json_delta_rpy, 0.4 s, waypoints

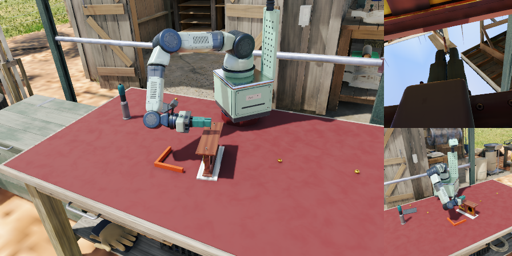R 273 281 179, -91 41 -5, -41 -91 -1, 6. Camera 602 1270 760, -22 -84 -50, -95 29 -7

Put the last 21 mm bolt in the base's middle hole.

{"arm": {"position": {"x": 9.3, "y": 23.5, "z": -12.0}, "rotation": {"roll": 0.0, "pitch": 0.0, "yaw": 0.1}, "grip": 0.00}}
